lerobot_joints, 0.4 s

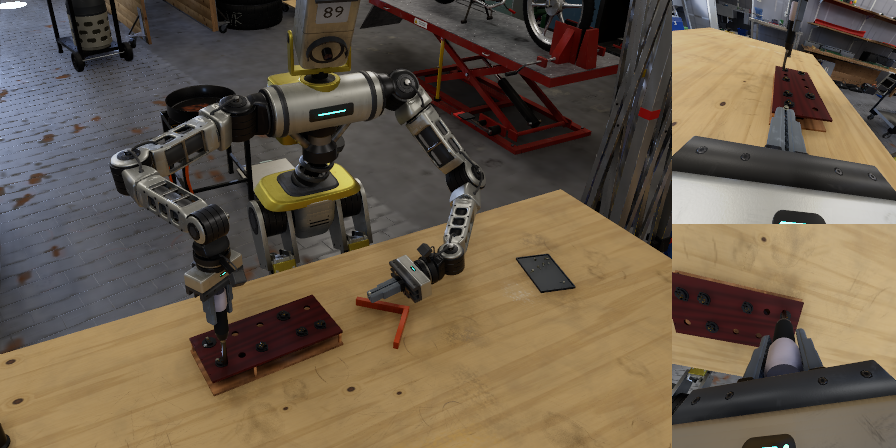R joints 79 68 -78 89 -94 92 -9, 457 -405 950, 1 0 -100, 50 -87 0, 34. L joints 40 26 -63 77 -49 46 -92, 450 -50 864, 0 -98 -19, -100 0 0, 2. Torso joints 415. Base. Camera 1428 -606 1794, -76 36 -55, 42 91 0
{"right_j1.pos": 79.5, "right_j2.pos": 67.6, "right_j3.pos": -78.1, "right_j4.pos": 89.1, "right_j5.pos": -94.2, "right_j6.pos": 91.8, "right_j7.pos": -9.0, "right_grip.pos": 31, "left_j1.pos": 40.2, "left_j2.pos": 25.9, "left_j3.pos": -62.7, "left_j4.pos": 76.6, "left_j5.pos": -49.2, "left_j6.pos": 46.0, "left_j7.pos": -92.1, "left_grip.pos": 2, "t1.pos": 415.0, "forward.pos": 0.0, "left.pos": 0.0, "turn_left.pos": 0.0}

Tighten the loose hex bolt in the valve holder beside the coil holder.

{"right_j1.pos": 78.7, "right_j2.pos": 67.4, "right_j3.pos": -78.4, "right_j4.pos": 88.4, "right_j5.pos": -94.0, "right_j6.pos": 90.8, "right_j7.pos": -9.5, "right_grip.pos": 0, "left_j1.pos": 40.3, "left_j2.pos": 25.8, "left_j3.pos": -62.7, "left_j4.pos": 76.5, "left_j5.pos": -49.2, "left_j6.pos": 46.0, "left_j7.pos": -92.0, "left_grip.pos": 0, "t1.pos": 414.5, "forward.pos": 0.2, "left.pos": 0.0, "turn_left.pos": 0.0}
